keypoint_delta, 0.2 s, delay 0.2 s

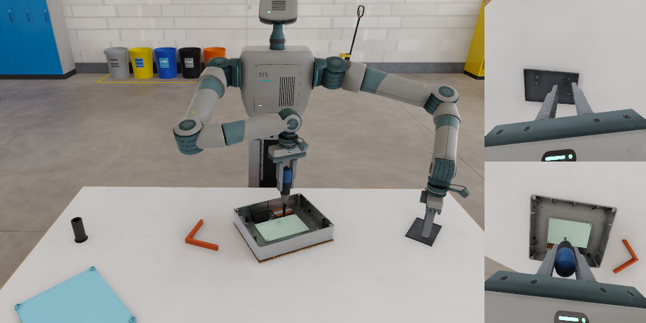R 156 698 1155, 0 100 -1, -93 0 -38, 37. L 685 860 1094, 0 100 0, -43 0 -90, 34. Base. Camera 896, 0 46 89, 100 1 0

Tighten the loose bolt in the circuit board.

R544500559467499487535500515 L500500500 B500500500
